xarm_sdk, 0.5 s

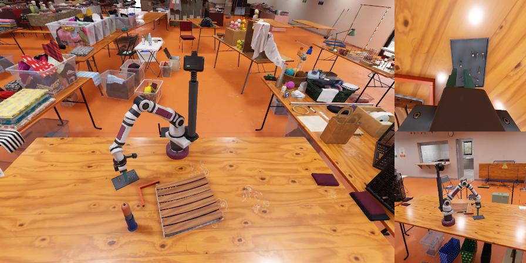R 405 -29 41, -1 2 -100, -35 -94 -1, 16. Camera 667 728 979, -61 -50 -62, -66 75 5
arm.set_servo_cartesian([405.0, -28.6, 40.6, -179.5, 1.1, -20.2])
arm.set_gripper_position(170)

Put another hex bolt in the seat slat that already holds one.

arm.set_servo_cartesian([405.4, -30.9, 36.4, -179.9, 0.2, -19.8])
